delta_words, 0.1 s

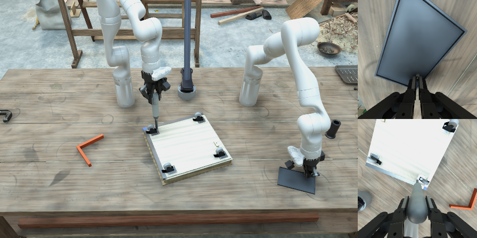R -105 817 999, 3 100 -3, -72 0 -69, 34. L 535 1022 754, 24 97 4, -19 0 98, 4. Camera 1812, 0 69 73, 100 0 0

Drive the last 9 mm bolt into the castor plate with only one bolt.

R left 1 down 6 away 1 tipaway 0 close 10 L down 3 away 1 close 4
